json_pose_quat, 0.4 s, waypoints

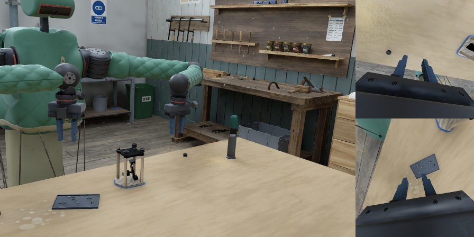R 579 -118 973, 0 0 -100, 70 71 0, 36. L 551 390 919, 0 -1 -100, 0 -100 1, 38. Camera 1699 -583 1344, -74 63 -24, 64 77 5
{"right": {"position": [0.579, -0.118, 0.973], "rotation": [0.002, 0.381, 0.925, -0.001], "gripper": 0.036}, "left": {"position": [0.551, 0.390, 0.919], "rotation": [0.004, 1.000, 0.000, 0.000], "gripper": 0.038}}

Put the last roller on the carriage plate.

{"right": {"position": [0.579, -0.118, 0.972]}, "left": {"position": [0.510, 0.507, 0.823], "rotation": [0.002, 1.000, 0.001, -0.002]}}
